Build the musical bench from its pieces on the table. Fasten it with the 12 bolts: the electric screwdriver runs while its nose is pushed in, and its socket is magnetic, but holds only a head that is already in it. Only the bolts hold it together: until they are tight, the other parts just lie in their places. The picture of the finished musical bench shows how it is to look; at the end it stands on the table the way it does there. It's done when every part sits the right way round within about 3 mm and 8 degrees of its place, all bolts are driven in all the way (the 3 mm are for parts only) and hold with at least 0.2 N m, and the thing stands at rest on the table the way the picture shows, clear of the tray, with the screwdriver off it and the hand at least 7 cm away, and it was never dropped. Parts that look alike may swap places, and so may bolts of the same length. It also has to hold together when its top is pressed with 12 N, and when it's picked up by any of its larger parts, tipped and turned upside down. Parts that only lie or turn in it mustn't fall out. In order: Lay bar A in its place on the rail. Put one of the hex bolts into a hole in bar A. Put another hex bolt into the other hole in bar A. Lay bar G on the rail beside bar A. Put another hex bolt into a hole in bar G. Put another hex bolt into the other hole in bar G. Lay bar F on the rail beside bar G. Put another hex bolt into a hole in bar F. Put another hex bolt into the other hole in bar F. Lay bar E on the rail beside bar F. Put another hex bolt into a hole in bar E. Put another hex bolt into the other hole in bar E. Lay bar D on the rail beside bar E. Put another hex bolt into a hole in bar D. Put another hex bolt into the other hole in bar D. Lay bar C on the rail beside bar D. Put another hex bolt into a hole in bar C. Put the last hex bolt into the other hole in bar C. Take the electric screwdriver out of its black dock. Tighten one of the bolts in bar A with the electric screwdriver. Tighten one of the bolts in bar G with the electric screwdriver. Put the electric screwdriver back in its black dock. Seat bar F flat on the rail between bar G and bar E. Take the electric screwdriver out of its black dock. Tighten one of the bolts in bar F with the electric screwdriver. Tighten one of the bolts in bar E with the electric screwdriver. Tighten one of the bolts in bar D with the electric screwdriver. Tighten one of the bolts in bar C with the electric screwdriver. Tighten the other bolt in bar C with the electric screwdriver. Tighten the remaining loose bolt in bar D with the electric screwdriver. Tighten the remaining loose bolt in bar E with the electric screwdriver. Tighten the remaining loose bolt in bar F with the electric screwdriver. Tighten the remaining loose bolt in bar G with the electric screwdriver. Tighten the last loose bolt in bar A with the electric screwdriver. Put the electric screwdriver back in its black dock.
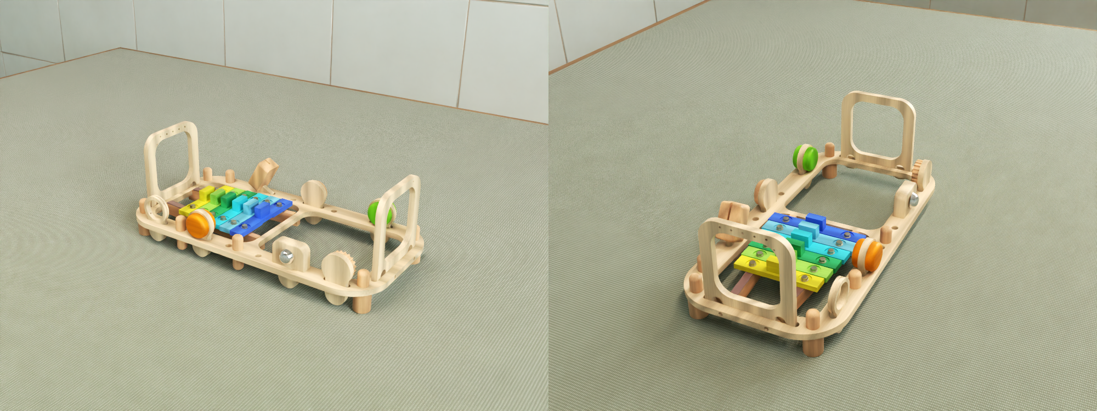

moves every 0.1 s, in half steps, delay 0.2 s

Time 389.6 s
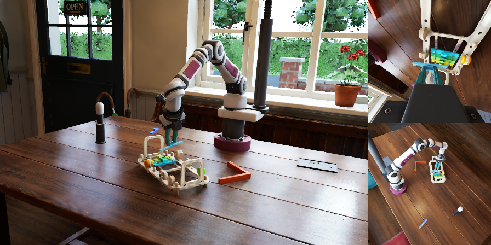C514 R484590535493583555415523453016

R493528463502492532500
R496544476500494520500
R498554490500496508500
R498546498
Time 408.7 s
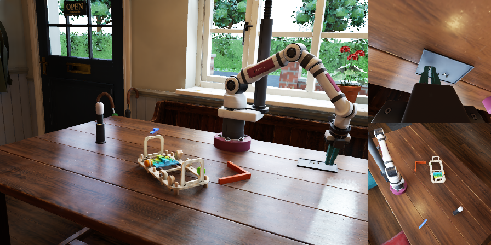C514 R641612551505594533401500516006

R498502500500530500500
R500506500500524500500
R500512500500516500500
R500514500
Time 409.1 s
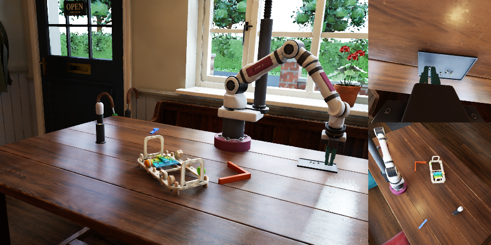C514 R640613551514594531409500541006

hold
R500504500500500500506
hold
hold
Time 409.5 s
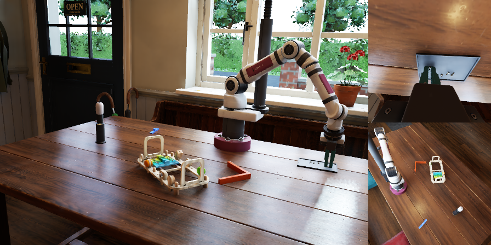C514 R640614551515594530410500544006

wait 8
R500494500502500500500
R500482498504500499500
R497476496509500496500
R497484493519500490500
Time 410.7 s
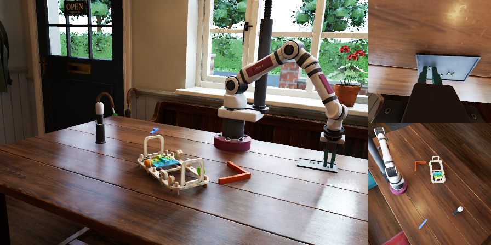C514 R640614551515594531410500544012

R494494489526500487500
R493498487530500486500
R493498487530500484500
R493500487530500484500
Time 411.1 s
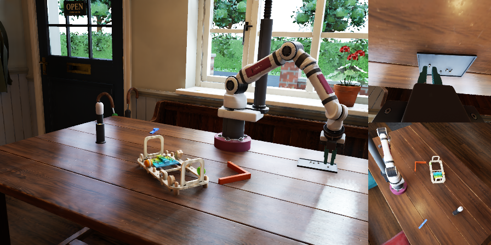C514 R639611549521587544410500544012

R493502487532500484500
R493502485532500484500
R493500485530502484500
R493500487530502486500
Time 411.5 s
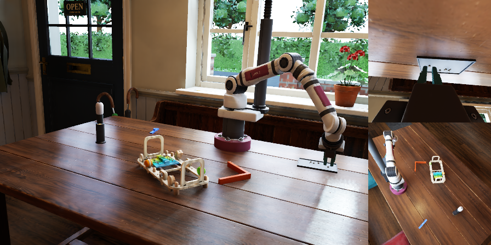C514 R638611547529575560410500544012

R494500489530500486500
R494502489526500487500
R496502491520500488500
R497500494515502491500
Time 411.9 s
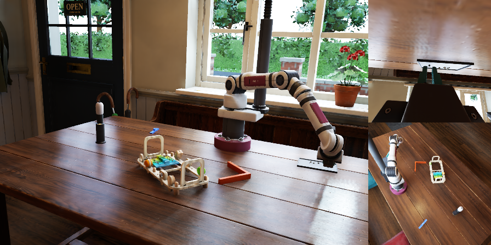C514 R637611543536554576410500543012

R497500496509502494500
hold
hold
hold
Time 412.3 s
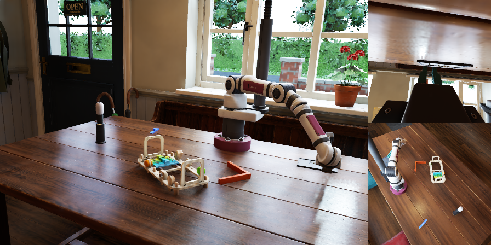C514 R636611542540545580410500544012

hold
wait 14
R503500507
R515502526
R522504539502500502500
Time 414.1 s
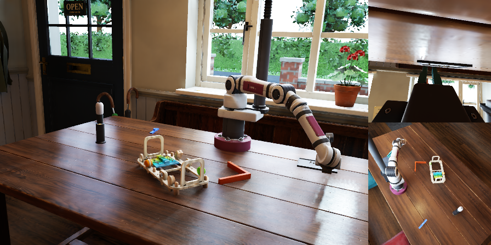C514 R636611543540544580410501544012

R520508539
R513512528500502500500
R507512513
R503510504
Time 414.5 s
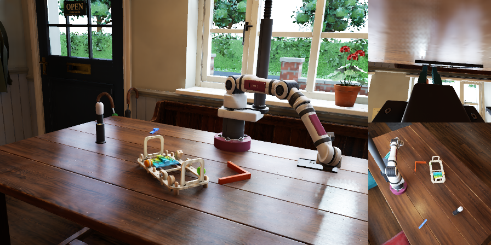C514 R640612550540544580411500545012

R500506500
R500502500500500500488
hold
hold
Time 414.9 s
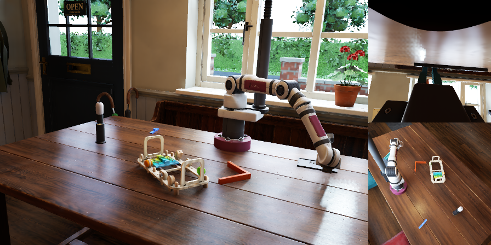C514 R641613551541544580411500545012

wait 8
R498502500
R497498496
R495490493
R494486489
R494486489
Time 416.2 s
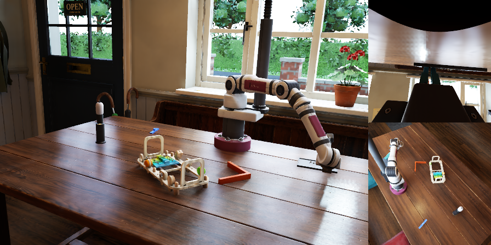C514 R640613550541544580411500545006

R497490493
hold
hold
hold
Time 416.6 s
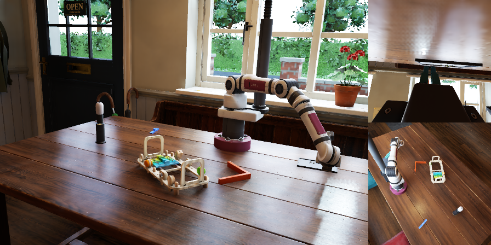C514 R639611548540544580411500545006

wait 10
R493488495498500502500
R486472490499502506500
R465472476497506515500
R444486460494512523500
R428496451493516528500
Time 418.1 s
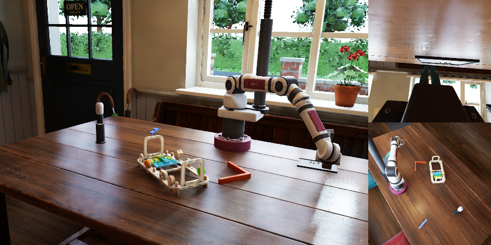C514 R637607547540546579412497546006

R421498450491516530500
R418498452492516532500
R414498455492518532500
R411500458492518532500
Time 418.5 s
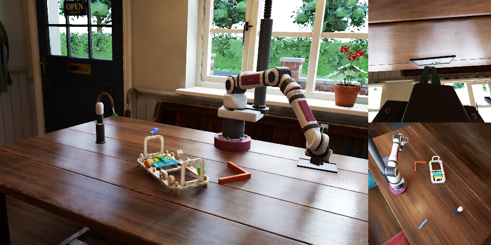C514 R624606538540556573418485556006

R407502462492518532500
R406502467492520532500
R405500469492522532500
R403498469492522532500
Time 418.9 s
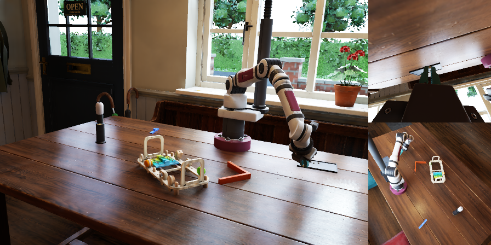C514 R603606528535570562434471569006

R403498471493520530500
R403496473493522530500
R404492477491522530500
R401490482491522530500
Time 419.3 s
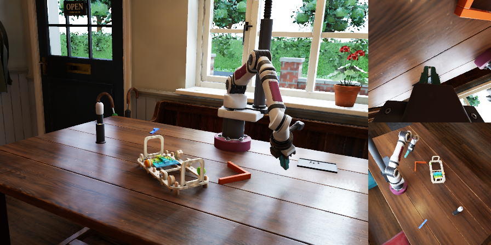C514 R583605521529580553454463580006

R400490486491524530500
R400490490491524528500
R401490494493524528500
R400488496493524528500
